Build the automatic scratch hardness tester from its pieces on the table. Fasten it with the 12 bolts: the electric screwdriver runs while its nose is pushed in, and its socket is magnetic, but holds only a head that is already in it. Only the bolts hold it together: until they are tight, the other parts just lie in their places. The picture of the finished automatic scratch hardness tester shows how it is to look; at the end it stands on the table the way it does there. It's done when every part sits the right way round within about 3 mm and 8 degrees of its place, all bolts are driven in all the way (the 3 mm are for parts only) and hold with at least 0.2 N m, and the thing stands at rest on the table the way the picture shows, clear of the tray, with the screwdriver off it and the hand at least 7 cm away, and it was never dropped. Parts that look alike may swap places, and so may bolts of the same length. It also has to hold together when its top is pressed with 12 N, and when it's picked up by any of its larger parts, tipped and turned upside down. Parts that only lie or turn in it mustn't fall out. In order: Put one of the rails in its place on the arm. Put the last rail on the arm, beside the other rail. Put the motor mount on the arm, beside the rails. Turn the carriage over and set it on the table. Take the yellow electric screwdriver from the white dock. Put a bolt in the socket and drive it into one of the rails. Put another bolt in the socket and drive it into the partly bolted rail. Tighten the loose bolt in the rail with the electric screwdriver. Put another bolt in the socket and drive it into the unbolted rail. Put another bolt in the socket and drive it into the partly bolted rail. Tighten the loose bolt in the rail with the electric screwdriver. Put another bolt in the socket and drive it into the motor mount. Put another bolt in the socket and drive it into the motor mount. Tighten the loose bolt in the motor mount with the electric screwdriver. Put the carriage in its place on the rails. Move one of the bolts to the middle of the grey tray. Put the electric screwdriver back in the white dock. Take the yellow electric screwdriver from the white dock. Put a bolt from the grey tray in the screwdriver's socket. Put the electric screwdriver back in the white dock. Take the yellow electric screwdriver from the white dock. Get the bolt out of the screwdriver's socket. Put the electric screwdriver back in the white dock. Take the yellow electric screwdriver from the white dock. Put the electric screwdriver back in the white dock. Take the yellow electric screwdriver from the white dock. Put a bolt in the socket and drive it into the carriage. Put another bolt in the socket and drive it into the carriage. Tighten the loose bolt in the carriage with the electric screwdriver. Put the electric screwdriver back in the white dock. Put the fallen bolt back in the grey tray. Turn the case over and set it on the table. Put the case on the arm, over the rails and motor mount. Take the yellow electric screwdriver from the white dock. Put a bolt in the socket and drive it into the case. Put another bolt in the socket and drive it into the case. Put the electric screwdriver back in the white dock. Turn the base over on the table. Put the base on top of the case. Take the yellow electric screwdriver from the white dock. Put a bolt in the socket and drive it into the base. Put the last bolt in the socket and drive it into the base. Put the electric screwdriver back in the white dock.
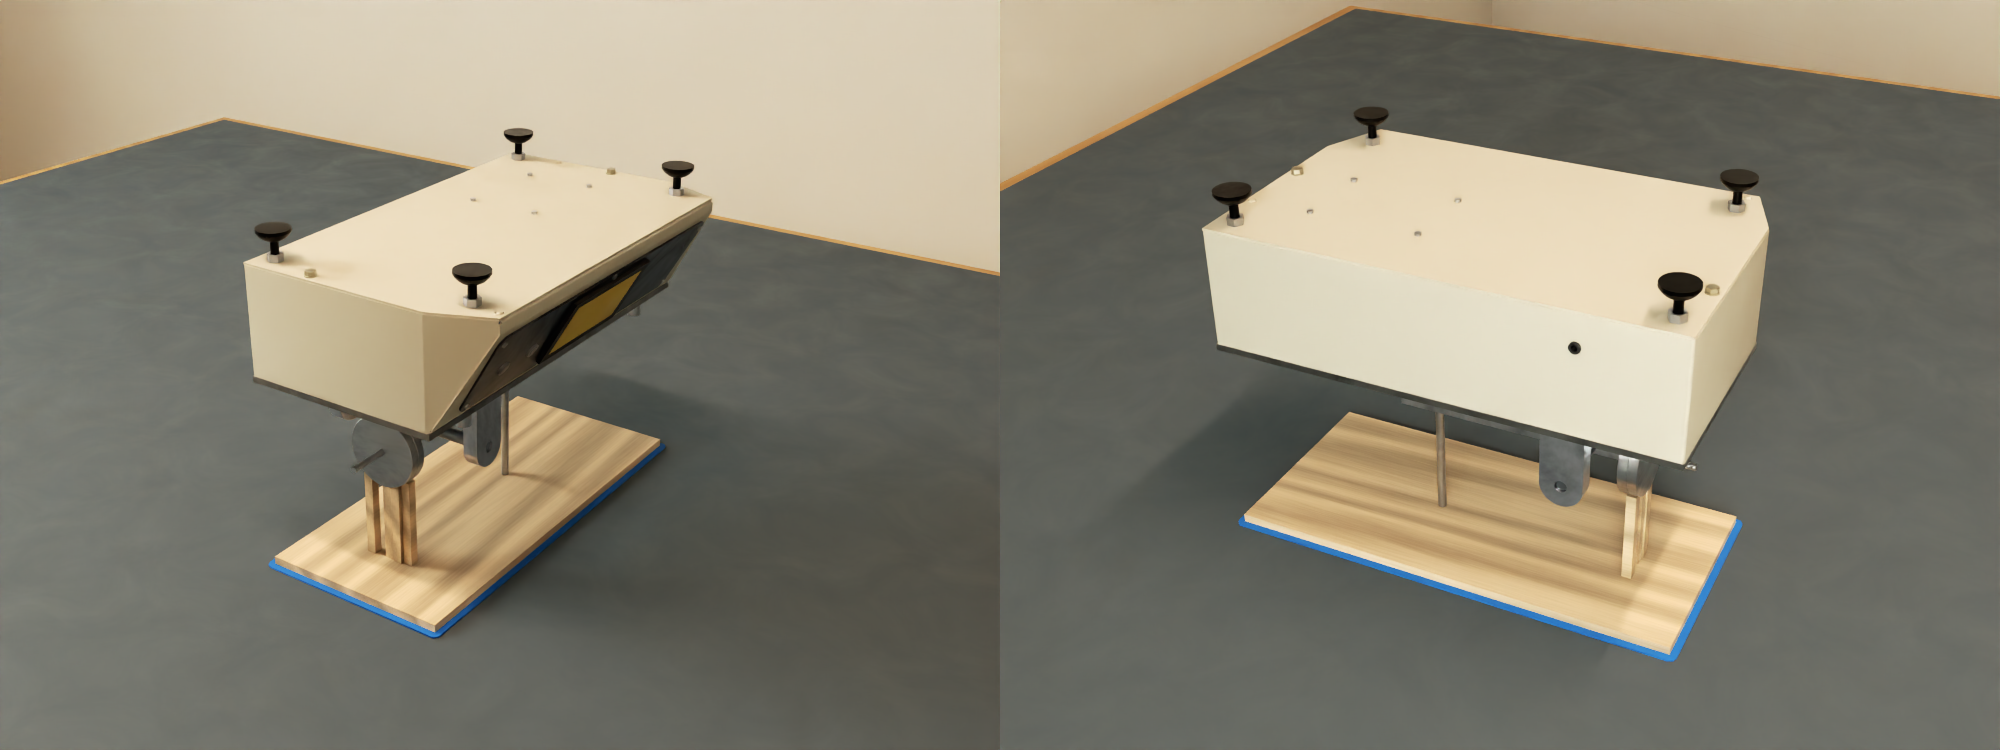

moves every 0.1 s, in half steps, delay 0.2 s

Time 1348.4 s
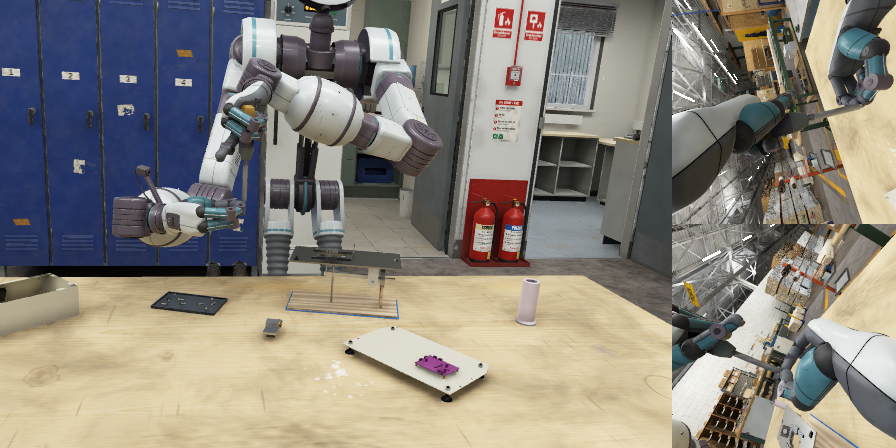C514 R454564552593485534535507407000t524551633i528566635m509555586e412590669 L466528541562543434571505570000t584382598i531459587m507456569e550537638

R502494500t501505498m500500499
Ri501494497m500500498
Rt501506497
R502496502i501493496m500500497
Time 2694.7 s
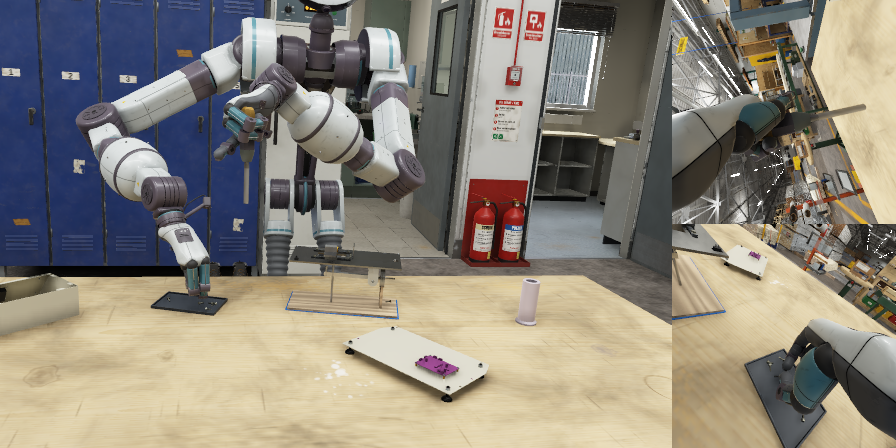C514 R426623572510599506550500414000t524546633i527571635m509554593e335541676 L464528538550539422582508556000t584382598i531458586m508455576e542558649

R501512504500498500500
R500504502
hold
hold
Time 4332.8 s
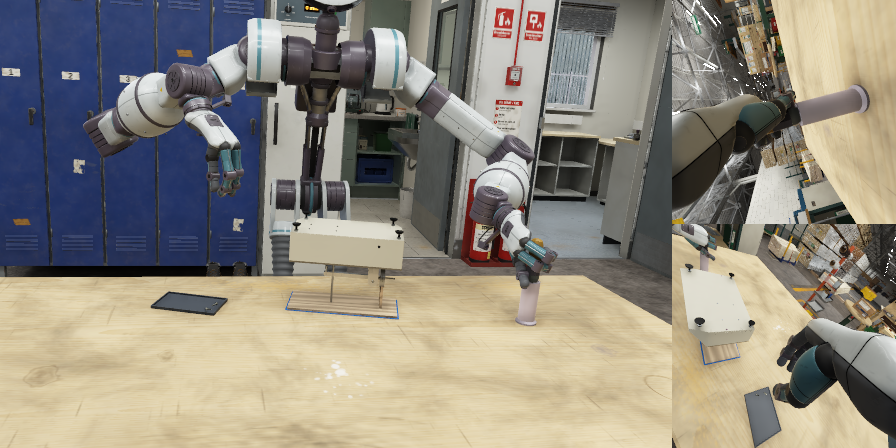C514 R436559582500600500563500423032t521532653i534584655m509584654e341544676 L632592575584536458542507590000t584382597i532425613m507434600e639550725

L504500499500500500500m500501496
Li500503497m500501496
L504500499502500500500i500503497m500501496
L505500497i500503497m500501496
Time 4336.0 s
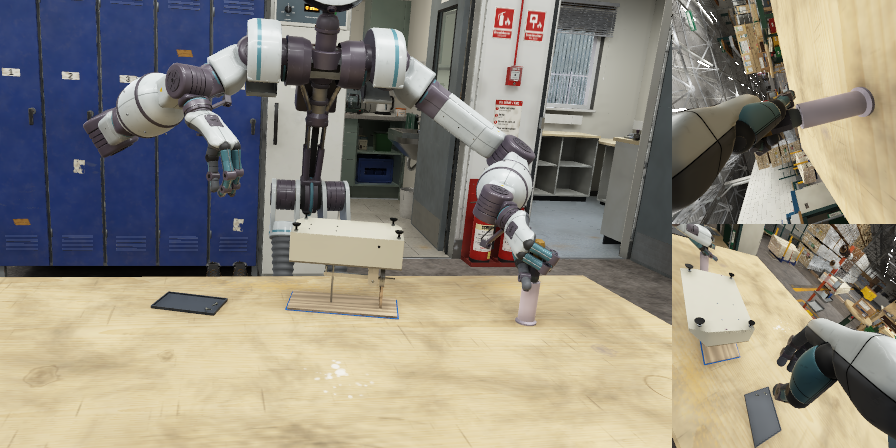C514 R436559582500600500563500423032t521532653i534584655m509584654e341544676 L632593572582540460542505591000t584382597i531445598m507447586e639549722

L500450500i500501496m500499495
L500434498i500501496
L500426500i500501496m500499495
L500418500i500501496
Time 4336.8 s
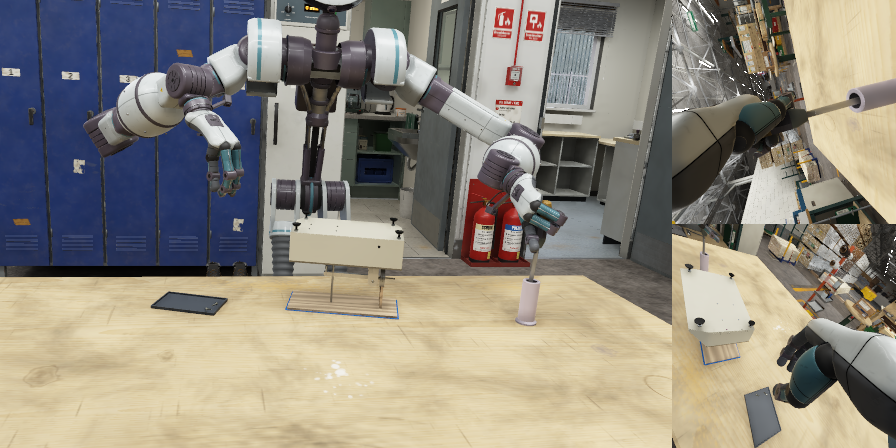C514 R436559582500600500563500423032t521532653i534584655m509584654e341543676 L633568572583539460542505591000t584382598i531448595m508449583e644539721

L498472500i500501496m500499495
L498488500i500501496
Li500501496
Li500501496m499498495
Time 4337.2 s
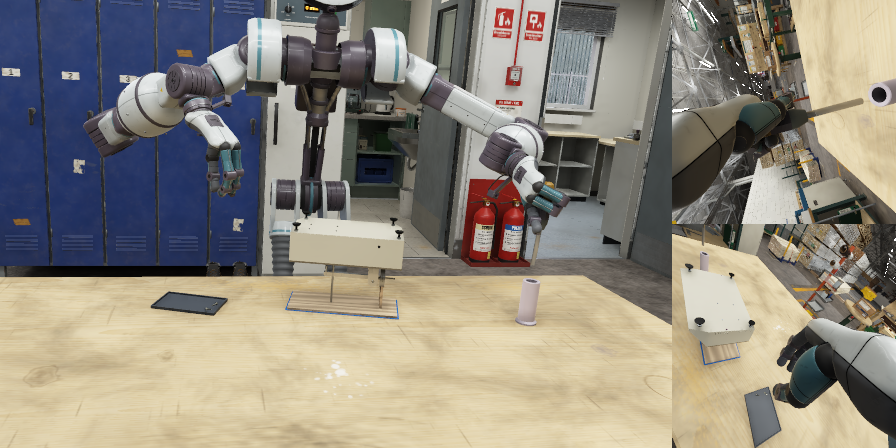C514 R436559583500600500563500423032t521532653i534584655m509584654e341543676 L633560572583539460542505591000t583382598i531450593m508450581e646534721

Li500501496
L500498500502500502500i500501496m500498495
Li500501495
Lm500498495
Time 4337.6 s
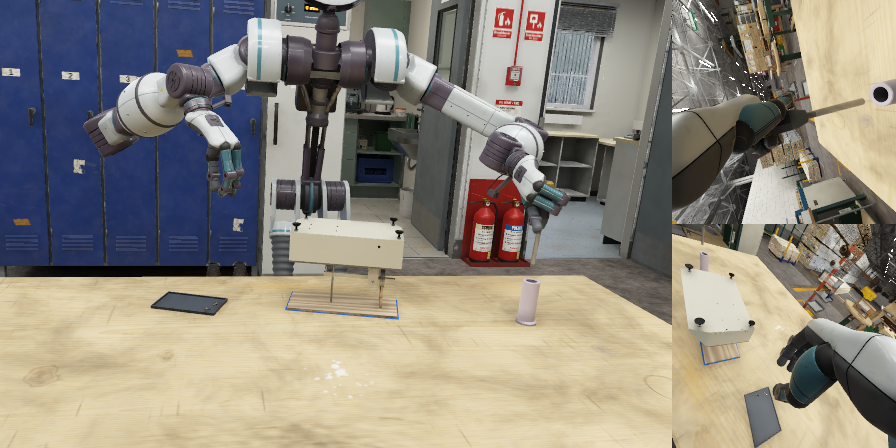C514 R436559582500600500563500423032t521532653i534584655m509584654e341543676 L633559572583539460542505591000t583382598i531451592m507451580e647534720

hold
Li500501495m500498495
hold
hold
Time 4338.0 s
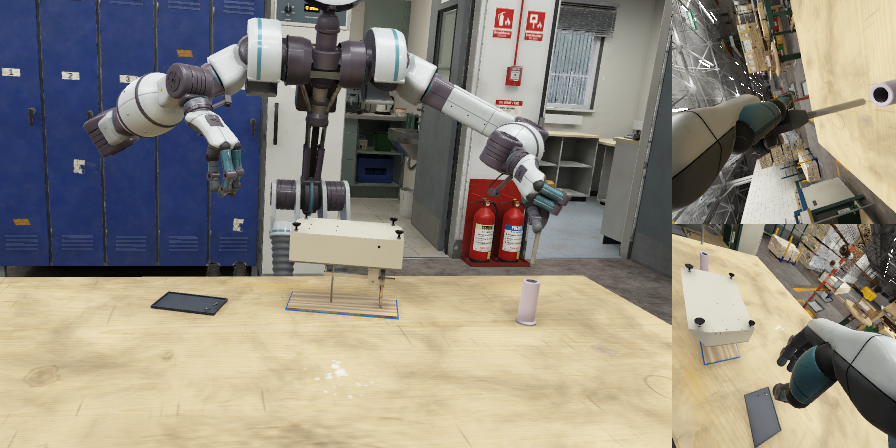C514 R436559582500600500563500423032t521532653i534584655m509584654e341543676 L633559571583540460542505591000t584382598i531452591m508452579e647534720

hold
Li501500495m499498495
hold
hold
Li500500495m500498495
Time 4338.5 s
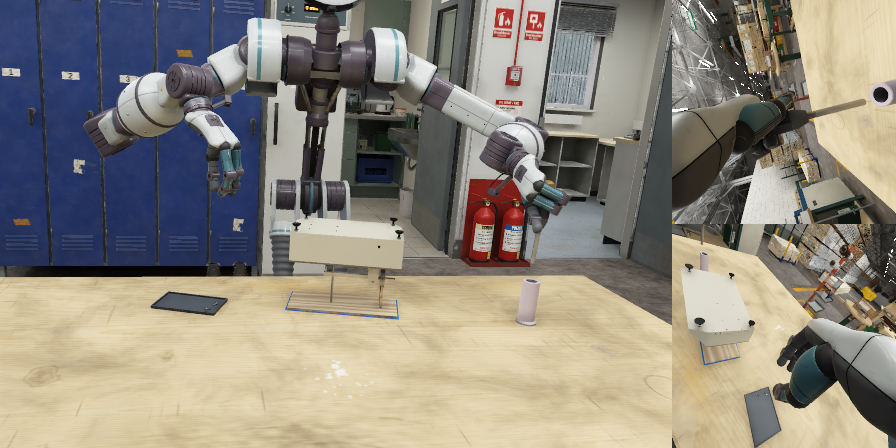C514 R436559582500600500563500423032t521532653i534584655m509584654e341543676 L633559571583540460542505591000t584382598i531453589m508452578e647534720

hold
hold
Li500500495
hold
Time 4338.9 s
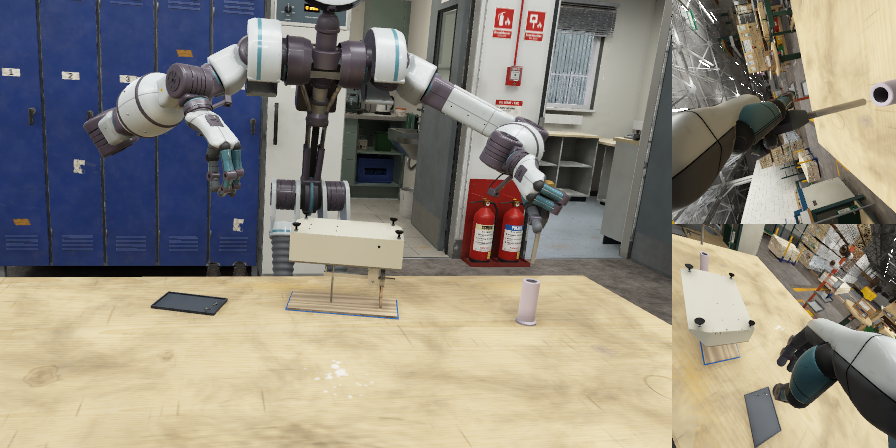C514 R436559582500600500563500423032t521532653i534584655m509584654e341543676 L633559571583540460542505591000t584382598i531454589m508453577e647534720

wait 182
Rt500496501i500506501m500497498
Rt500483503i497520503m498482486
Rt500470502i494530502m498474466
Rt501466500i490536498m499477452
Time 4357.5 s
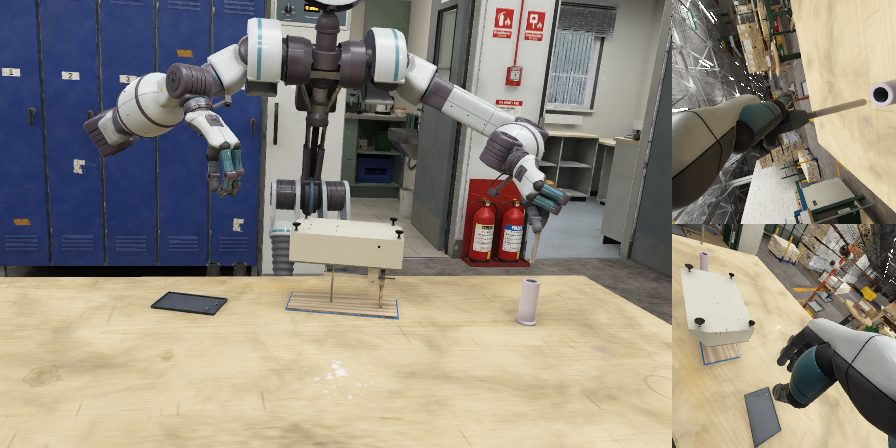C514 R436559582500600500563500423035t521530653i534587655m509583653e341543676 L633559571583540460542505591000t584382598i531454588m508453577e647534720

Rt500470496i493526495m501488460
Rt500481496i494515496m501496477
Rm501497491
Rm500499493
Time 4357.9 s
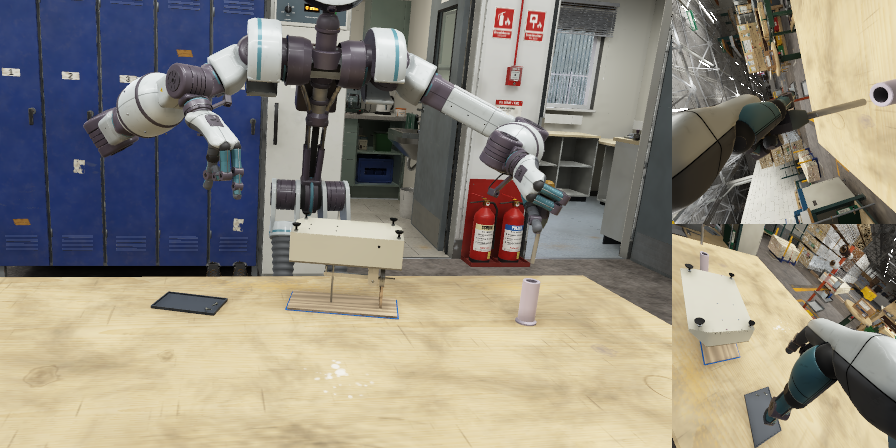C514 R436559582500600500563500423079t522492653i524626654m508556602e341543676 L633559571583540460542505591000t584382598i531454588m508453577e647534720

Rt500499500
hold
hold
hold
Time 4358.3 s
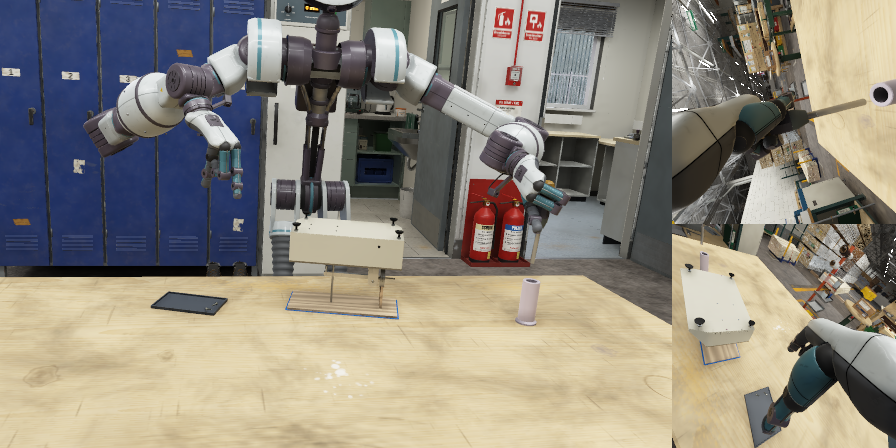C514 R436559582500600500563500423086t521486652i522630653m508554594e341543676 L633559571583540460542505591000t584382598i531454588m508453577e647534720

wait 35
Rt500502501
R498504500t500505501i499497501 L490496498
R497510495500504500500t500506501i499496501 L474492496500502502500
R493524493502508500500i500495502 L451486492500506502500
R491538490502510498500t500506500 L427480488500508500500
R490552486503514496500t500506500i500494500 L410474483500508500500
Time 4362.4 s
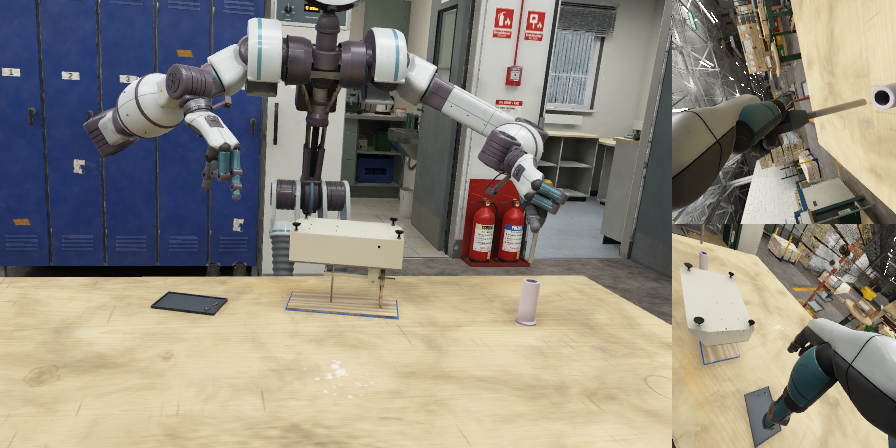C514 R436560582500600500562500422079t521491653i521627654m508554593e341544676 L631559571582540459542505591000t584382598i531454588m508453577e646535719

R487562482501518496500t500506500i500495500 L402470479500508500500
R487568480501518496500t500506500 L401468475498508502500e473522445
R487570482503518496500t500506500i500496500 L403470476498510502500m500498495
R485570483503520496500t500506500i500495500 L403468476500510500500
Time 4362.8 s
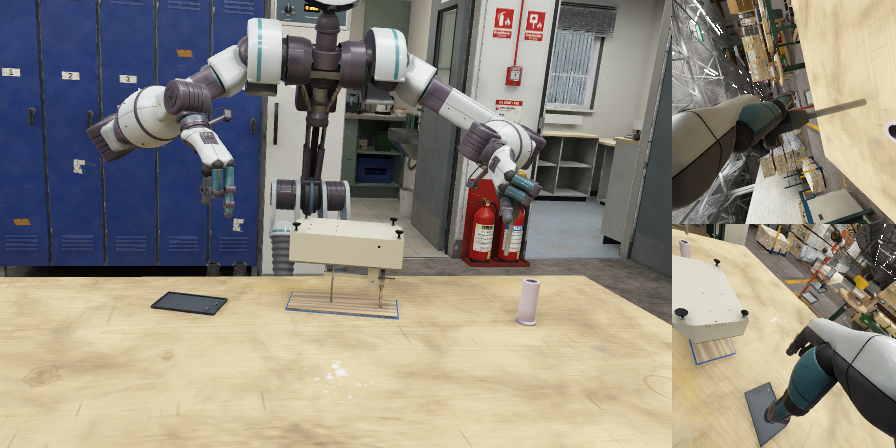C514 R434570579502600502554500416068t522498653i522619655m508554593e342548679 L613554567580539454548505588000t584382598i531454588m508453577e642540712

R487568484500520498500t500506500i500495500 L400466477500510500500
R485568483498520498500t500506500i500495500 L398466479500510502500i500500495
R484568485499520496500t500505500i500495500 L398468477500508502500e458516434
R484568485501520496500t500505500i500495500 L398466477500508500500
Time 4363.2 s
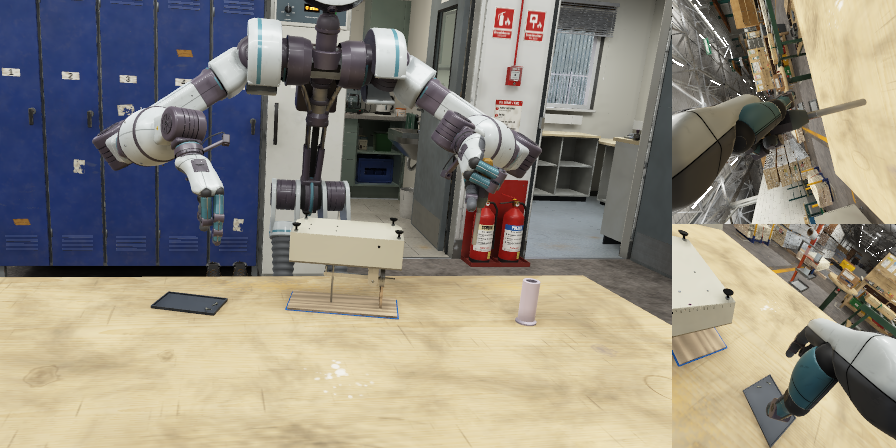C514 R431585575505600503542501409059t522505653i522614655m508554593e345554683 L592547562576539448554506584000t584382598i531454588m508453577e635544699

R487568484501520496500t500504499i500495500 L398468477500510500500
R487568482501520496500t500505497i500495500 L398472477500510502500
R485568481500520498500t500505494i500495499 L400478479500510502500e449510439
R485560483498518498500t500504493i499495496 L398480481498510500500
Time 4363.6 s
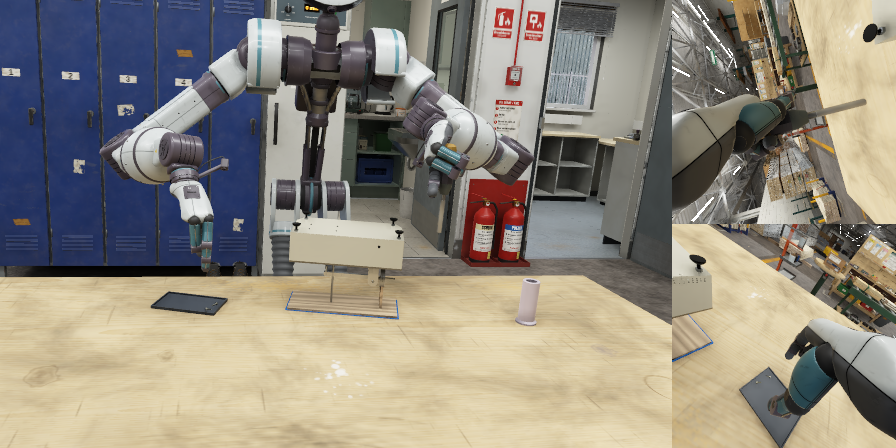C514 R428600572509600503528501404050t522511653i522608655m508554593e349561687 L571540557573538443559506580000t584382598i531454588m508453577e625548685

R488552488498514498500i500495493 L400480479498510500500
R491536492498510498500t501502495i501496492 L396484478500512502500e441506443
R495522495500508500500t502505491i502496492 L398486479500512502500
R496512497t502506490i502496492 L398490481500510502500
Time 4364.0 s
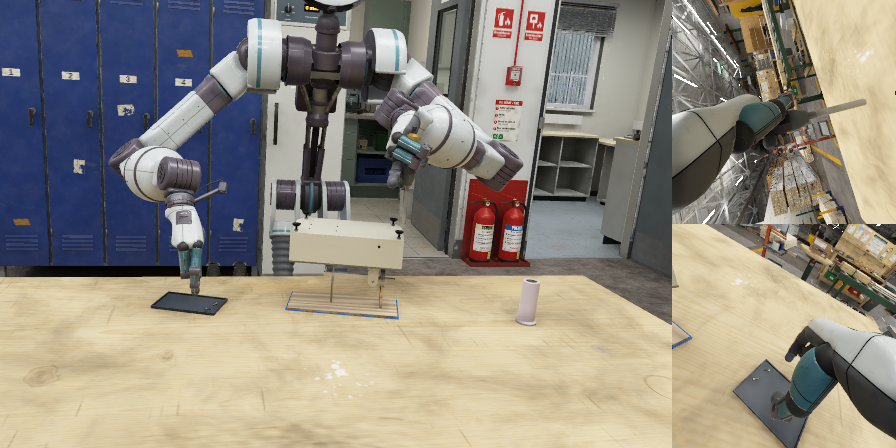C514 R425613568512599502516501401040t522517646i521601651m508554593e353568690 L549536552569537438565507576000t584382598i531454588m508453577e613550672

Rt501505491i501496492 L400490479500510502500e435502451
R500500502498500500500t500505495i501496492 L398488479500510500500
Ri501496495 L398490479500510500500
Rt500503499i501495497 L396492478500512502500e434496456
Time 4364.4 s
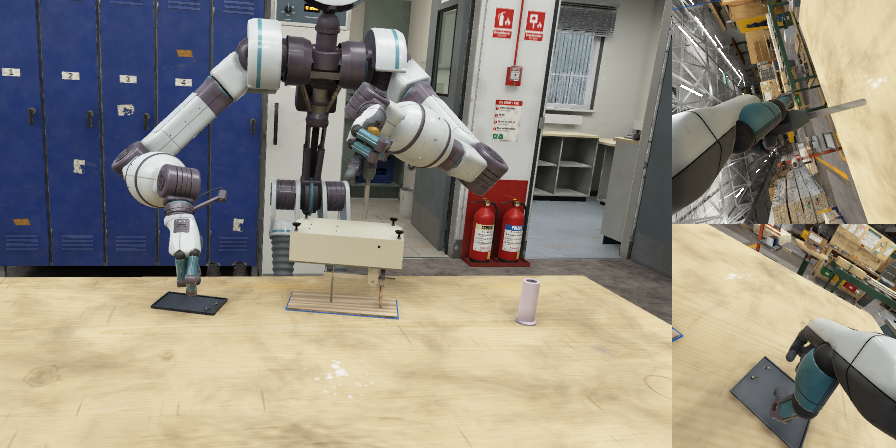C514 R424616567512599502512501401031t524523636i524595640m508554593e355569691 L527534547564537433570508571000t584382598i531454588m508453577e599551661

L396490476498512502500
Ri500495500 L399490475498512502500
Rt500502500i500495500 L401490475500512502500
Rt500504500 L401488475500512502500e431484462
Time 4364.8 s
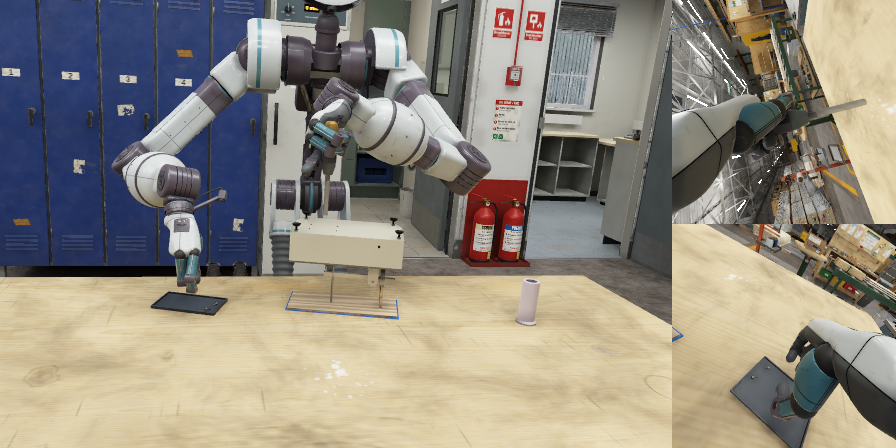C514 R424616567512599501512500401025t524526633i525590635m508554593e355569691 L505532542559537428575508566000t584382598i531454588m508453577e585550651

Rt500504500i500495500 L398486477500510500500
Rt500504500i500495500 L400488479500510500500
Rt500503500 L404490480500512502500
Rt500503500i500495500 L422492483500510502500e449484479
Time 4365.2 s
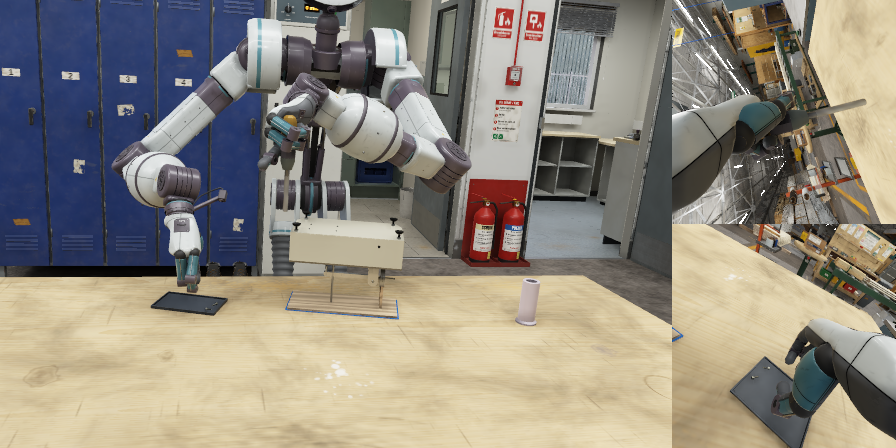C514 R424616567512599502512500401019t524530633i525584635m508554593e355569691 L484530536554536424580508560000t584382598i531454588m508453577e569548643

Rt500503500i500495500 L445492487500506502500
Rt500503500i501495500 L471494493500504502500
Rt500503500i501495500
Rt500503500i501495500 L500498502
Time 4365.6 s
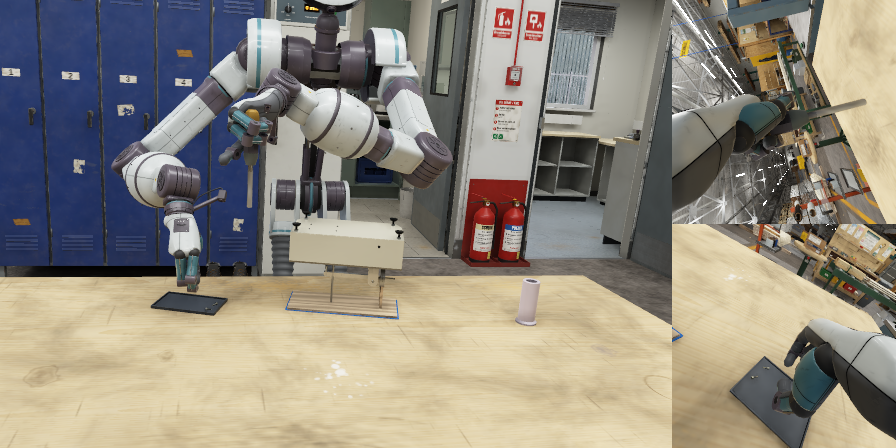C514 R424616567512599501512500401012t524534633i526579635m508554593e355569691 L466528532550535421583509556000t584382598i531454588m508453577e557545639

Rt500504500i500495500
Rt500504500
Rt500504500i500498500
Rt500504500
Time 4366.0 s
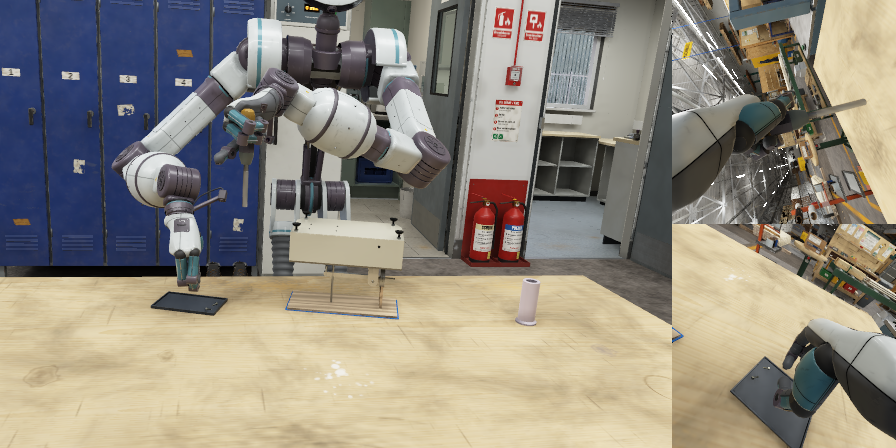C514 R424616567512599501512500401006t524537633i527573635m508554593e355569691 L465528532549535420583509555000t584382598i531454588m508453577e556545638

Rt500504500
Rt500505500
Rt500501499i500498499m500500499
Rt500503498i500496498m501500497
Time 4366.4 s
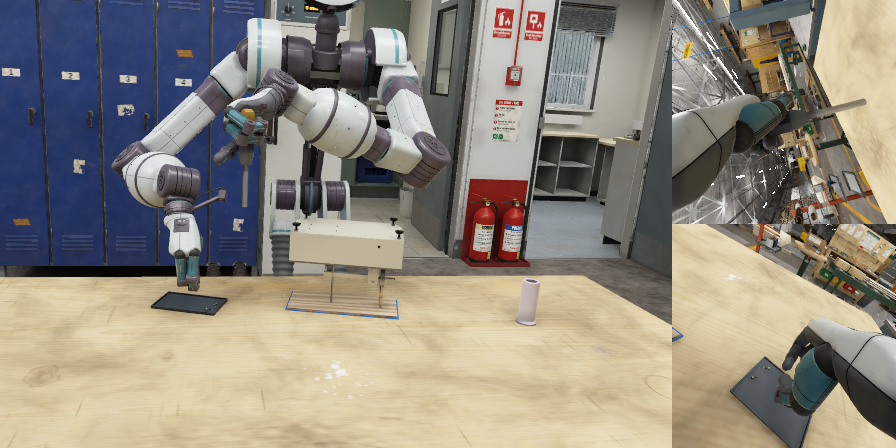C514 R424616567512599501512500401000t524542633i527571635m508554593e355569691 L465528532549535420583509555000t584382598i531454588m508453577e556545638

Rt501504497i501494497m501499496
Ri501496498m500500496
Rt500500502i500503502m500500502
hold
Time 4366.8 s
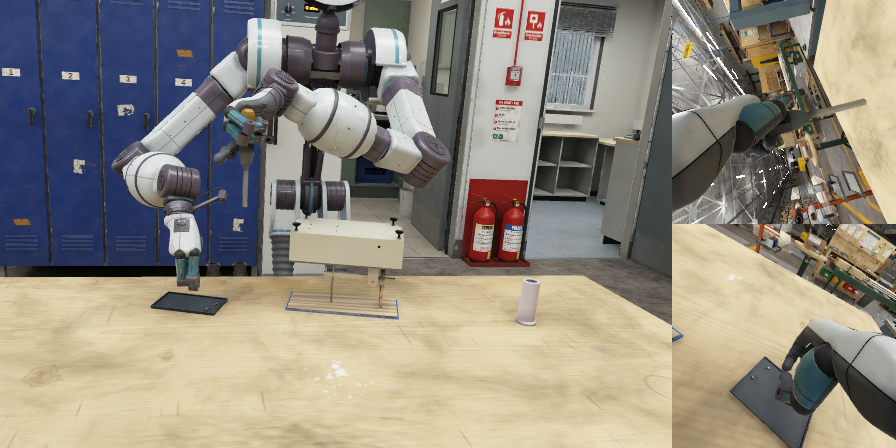C514 R424616567512599501512500401000t524546632i528568634m509554591e355569691 L465528532549535420583509555000t584382598i531454588m508453577e556545638

Ri499504502m500500503
Rm500501501
hold
hold
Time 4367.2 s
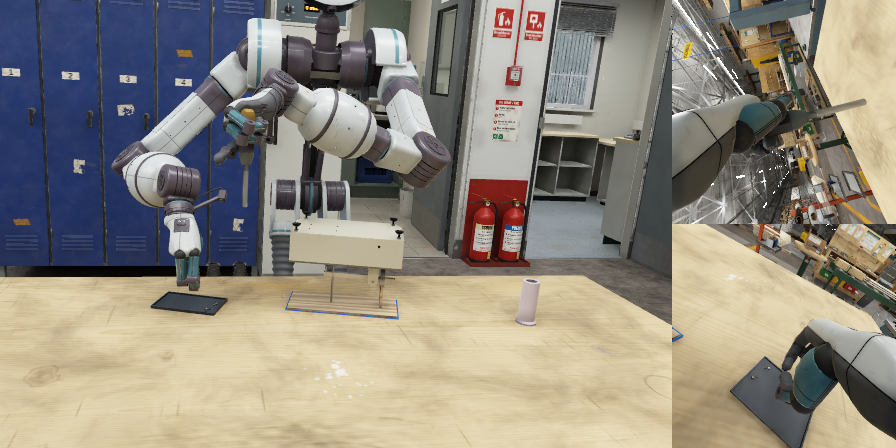C514 R424616567512599501512500401000t525546634i527570635m509554592e355569691 L465528532549535420583509555000t584382598i531454588m508453577e556545638

hold
Rt500500499
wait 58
R502500500t500498500i500502500
R512508504500502500500t500497500i500503500
R523518508500504500500
R536532512500506500500
R544540514500508500500
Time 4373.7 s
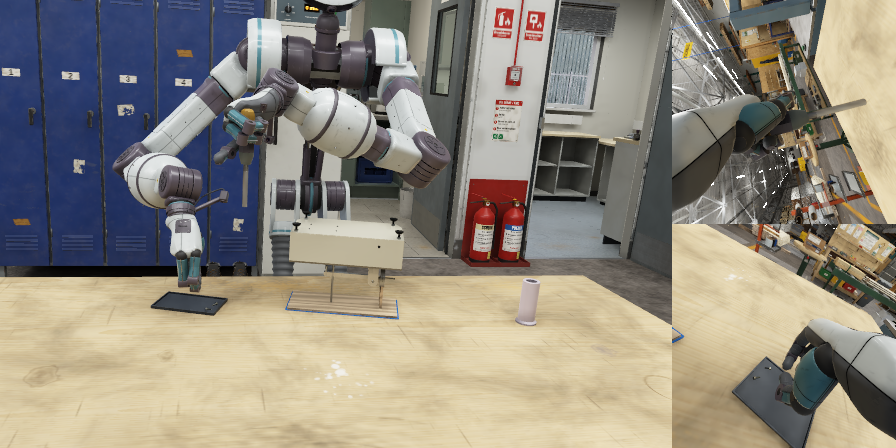C514 R426617568512599501511500401000t524544633i527573635m509555592e355570691 L465528532549535420583509555000t584382598i531454588m508453577e556545638

R535542512500506500500
R519534507500504500500 L500498500
R508522503
R504514501
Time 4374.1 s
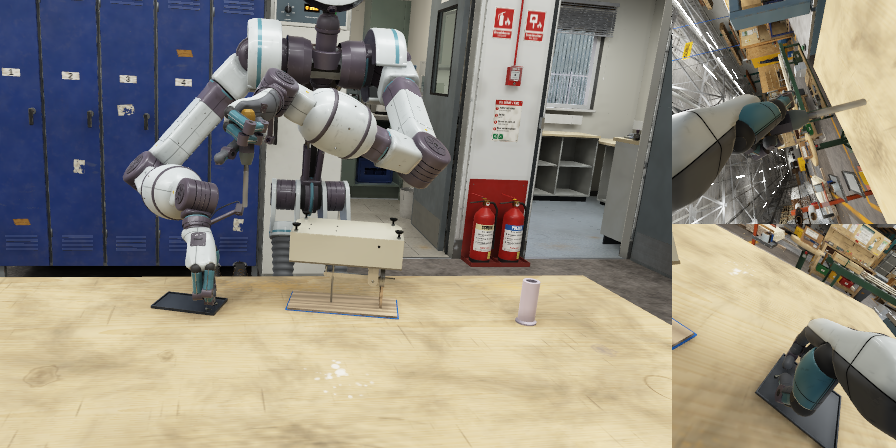C514 R433625570512599501507500400001t524543633i527574635m509555592e362576693 L465528532549535420583509555000t584382598i531454588m508453577e556545639

R500506500
hold
hold
hold
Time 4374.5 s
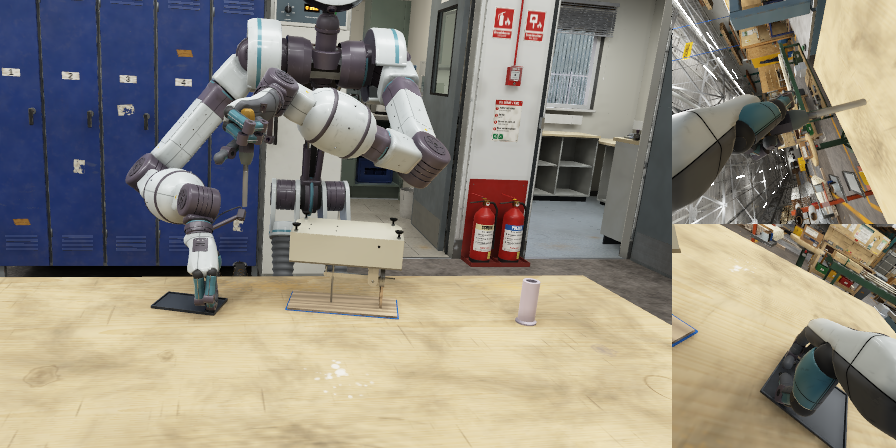C514 R434627570512599501506500400001t524543633i527573635m509555592e364578694 L465528532549535420583509555000t584382598i531454588m508453577e556545638

Ri499501500
hold
hold
hold
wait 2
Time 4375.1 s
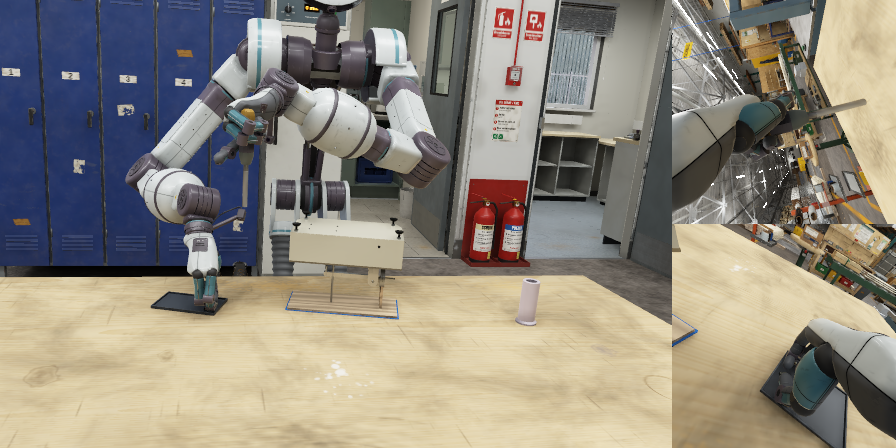C514 R434627570512599501506500400001t524543633i527574635m509555592e364578694 L465528532549535420583509555000t584382598i531454588m508453577e556545638

hold
Ri500500501
R500502500
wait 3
Rt500502500i500498500
Rt500505500i501495500
hold
Rt500504500i501495500
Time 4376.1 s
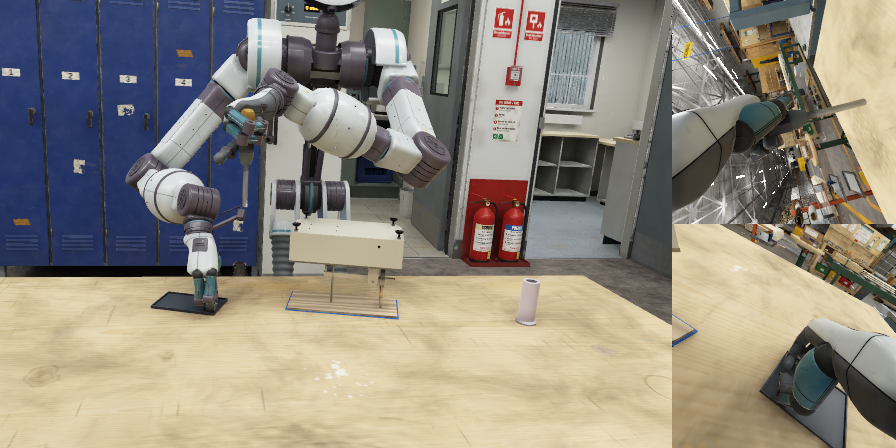C514 R434627570512599501506500400001t524543633i527573635m509555592e364578694 L465528532549535420583509555000t584382598i531454588m508453577e556545638

Rt500503500i500496500
R500502500t500503500
Rt500503500
R500504500t500499500
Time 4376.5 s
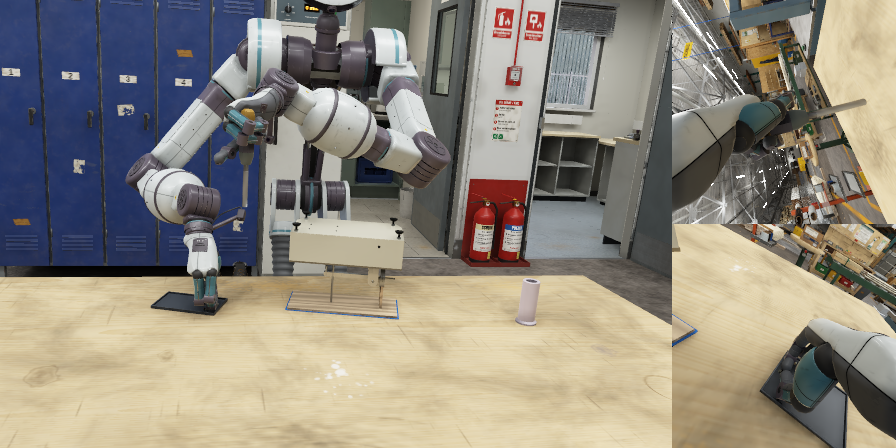C514 R434628570512599501506500400000t524548633i528567635m509555592e364578694 L465528532549535420583509555000t584382598i531454588m508453577e556545638

Rt500501499i500497499m500500499
Rt500502499m500499496
hold
R500502502i500497499m500500496
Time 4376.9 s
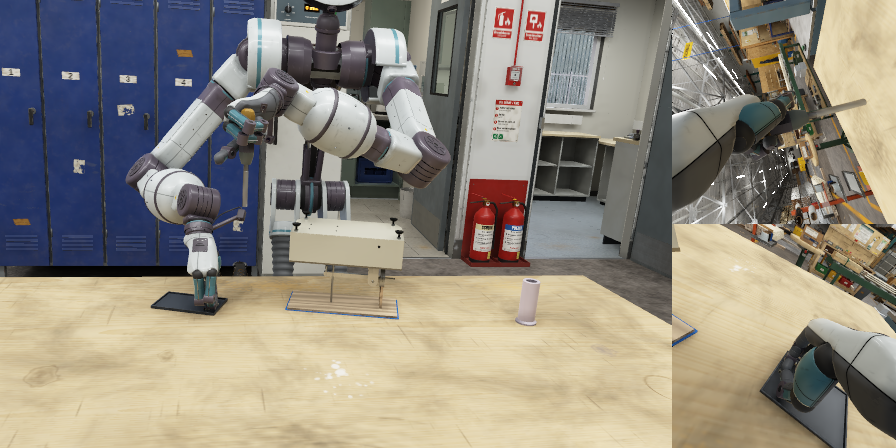C514 R434628570512599501506500400000t524549633i528566635m509555592e364578694 L465528532549535420583509555000t584382598i531454588m508453577e556545638

Rt501503499m500500496
Ri501496498m500500496e524522512
Rm500500496
Rm500500496
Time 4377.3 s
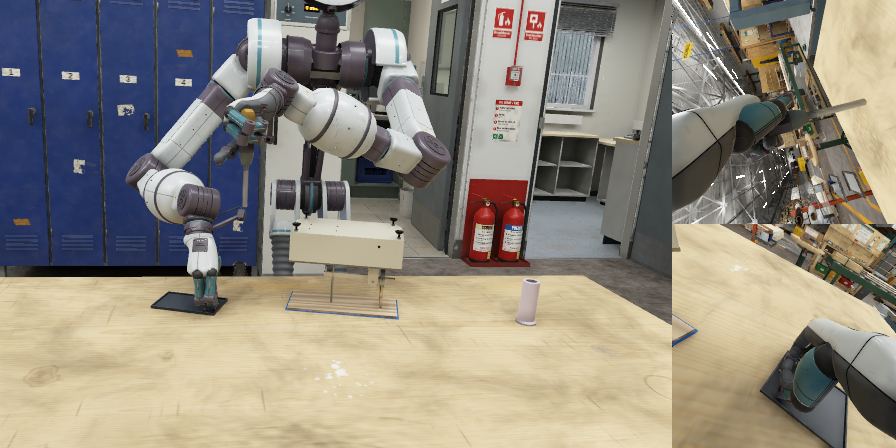C514 R434628570512599501506500400000t524549633i528565635m509554587e364578694 L465528532549535420583509555000t584382598i531454588m508453577e556545638

Rt500502499i500497499m500500496
Rm500501498
hold
Rm500501501
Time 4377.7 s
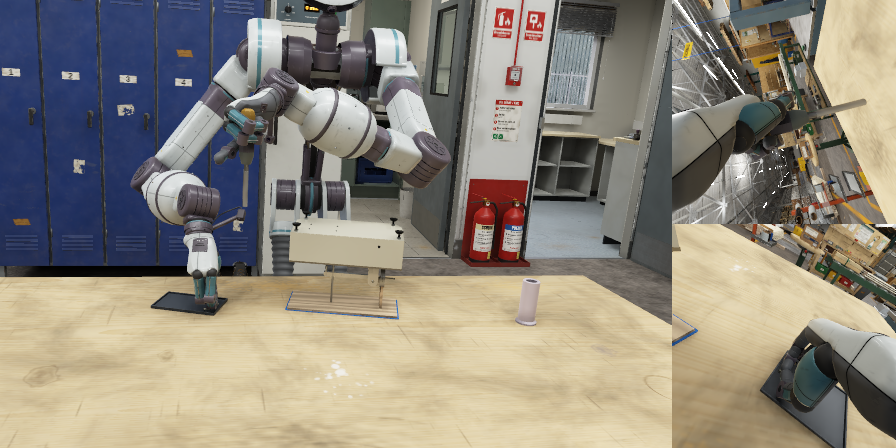C514 R434628571512599501506500400000t524549633i528565635m509554582e367581695 L465528532549535420583509555000t584382598i531454588m508453577e556545638

Rm500500501
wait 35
R500500500
R500492498
R503478496501500494500t501503499 L498498500
R506454487503498482500
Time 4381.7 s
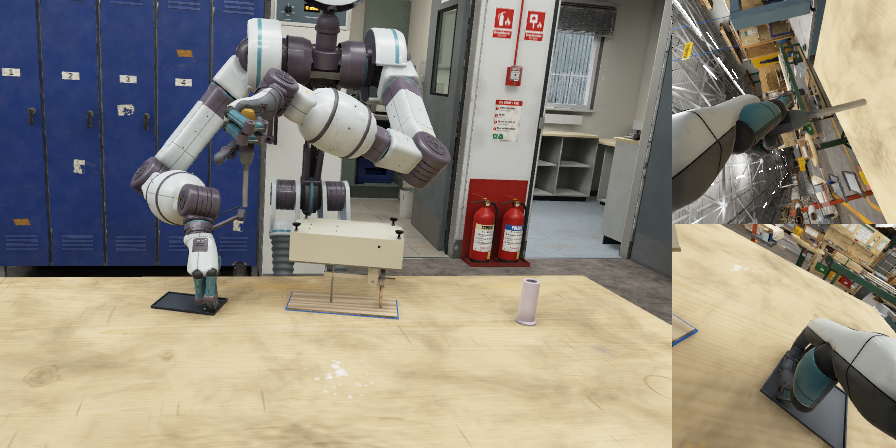C514 R434627571512599501506500400000t524549633i528565635m509555582e367581695 L465528532549535420583509555000t584382598i531454588m508453577e556545638

R510436477507496469500
R516424466512496451500 L500500500
R521420459516494440500
R524416455517494434500
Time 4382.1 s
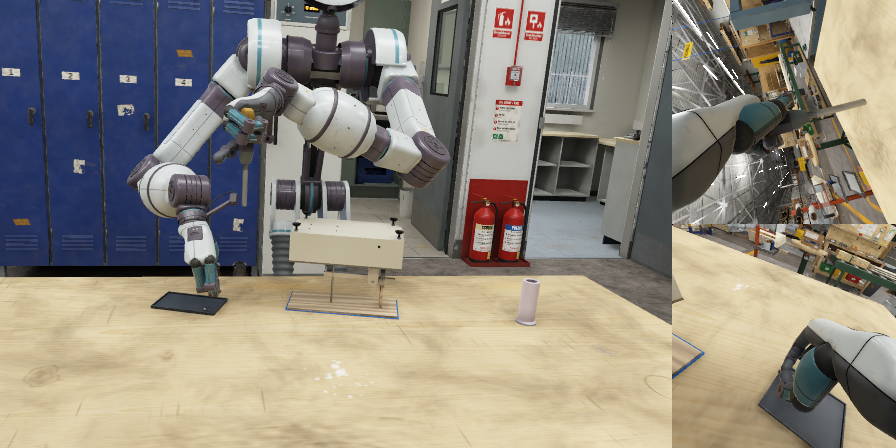C514 R436617567528596505508503400000t524549633i528565635m509555582e365579693 L465528532549535420583509555000t584382598i531454588m508453577e556544638

R524416453518494432500 L498498500
R528418456518494432500
R530418456518496432500
R532420457520496432500
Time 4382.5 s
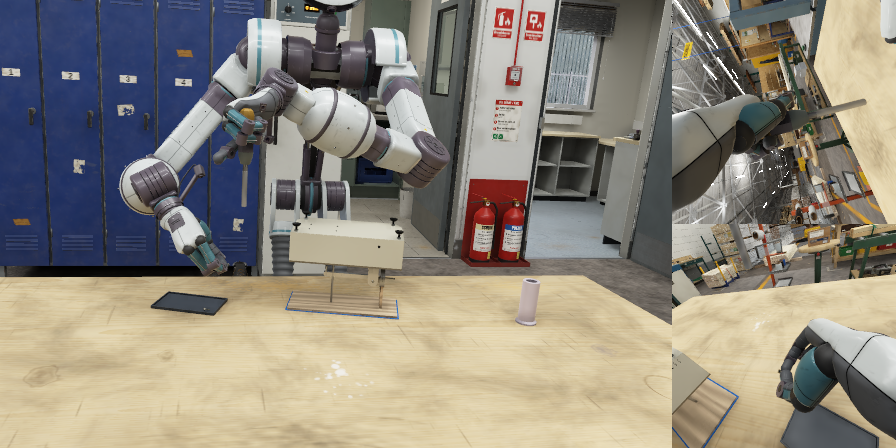C514 R443599559567572518516510402000t525549633i528565635m509555582e367577684 L465528532549535420583509555000t584382598i531454588m508453577e555545638

R532422457519494434500 L500500502
R531428459519494438500
R528438464518496444500 L498500500
R520454475513498458500
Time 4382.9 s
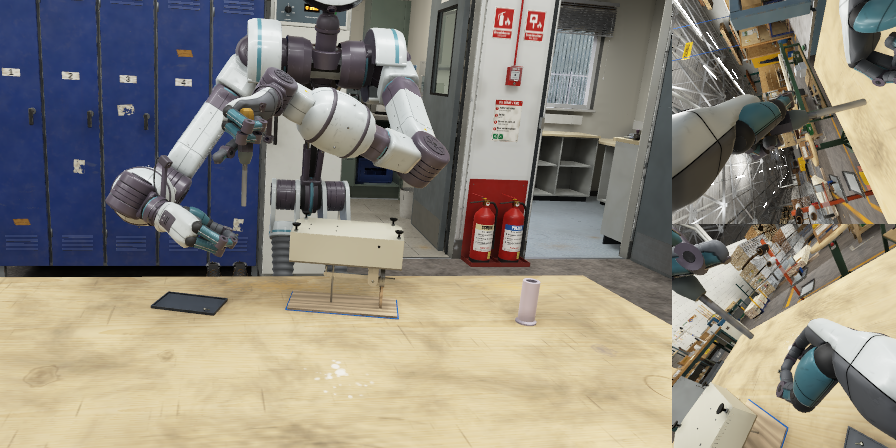C514 R451580550591530528525513404000t525549633i528565635m509555582e380580673 L465528532549535420583509555000t584382598i531454588m508453577e555544638

R513470486509498473500 L498498502
R505484495
hold
R502500500
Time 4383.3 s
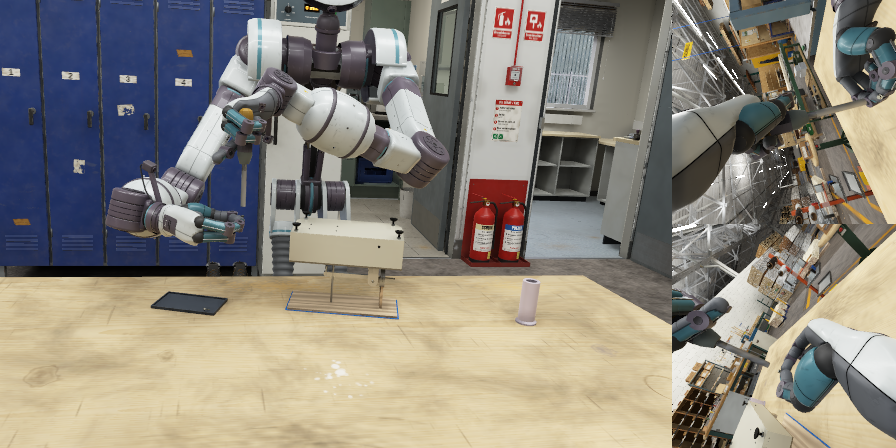C514 R455570545595503532531514406000t525549633i528565635m509555582e391582666 L464528532549535420583509555000t584382598i531454588m508453577e555544638

hold
hold
hold
hold
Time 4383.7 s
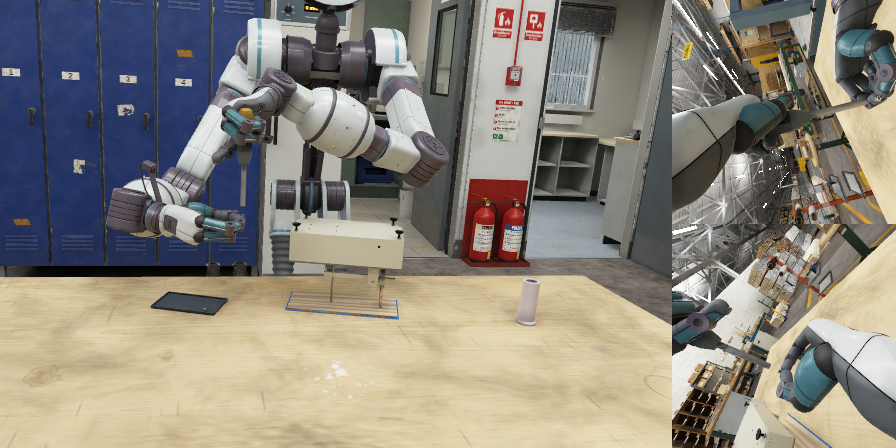C514 R455570545595503532531514406000t525549633i528565635m509555582e392582666 L464528532549535420583509555000t584382598i531454588m508453577e555544638

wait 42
Rt500503499
hold
hold
hold
Rt500503498
hold
hold
hold
